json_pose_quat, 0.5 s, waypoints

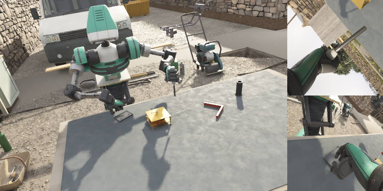R 460 -60 816, -5 -12 -99, -70 71 -5, 3, tips 18 34 106, 19 60 108, 6 43 74, -10 40 66, -22 39 59. L 629 375 1034, 77 64 -2, -64 77 6, 0, tips 35 -65 102, 20 -38 68, 5 -37 68, -9 -32 64, -22 -31 61. Base. Camera 1677 -82 1563, -86 17 -47, 26 95 -14
{"right": {"position": [0.460, -0.060, 0.816], "rotation": [0.048, 0.376, -0.924, 0.047], "gripper": 0.003, "thumb": [0.018, 0.034, 0.106], "index": [0.019, 0.060, 0.108], "middle": [0.006, 0.043, 0.074], "ring": [-0.010, 0.040, 0.066], "little": [-0.022, 0.039, 0.059]}, "left": {"position": [0.629, 0.375, 1.034], "rotation": [0.650, -0.222, 0.679, 0.259], "gripper": 0.000, "thumb": [0.035, -0.065, 0.102], "index": [0.020, -0.038, 0.068], "middle": [0.005, -0.037, 0.068], "ring": [-0.009, -0.032, 0.064], "little": [-0.022, -0.031, 0.061]}, "base": [0.000, 0.000, 0.000]}

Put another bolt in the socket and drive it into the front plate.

{"right": {"position": [0.463, -0.028, 0.812], "rotation": [0.046, 0.524, -0.848, 0.067], "little": [-0.021, 0.039, 0.059]}, "left": {"position": [0.629, 0.375, 1.035], "rotation": [0.651, -0.219, 0.681, 0.254], "thumb": [0.034, -0.069, 0.099], "index": [0.022, -0.044, 0.056], "middle": [0.005, -0.043, 0.058], "ring": [-0.011, -0.041, 0.054], "little": [-0.023, -0.042, 0.047]}}
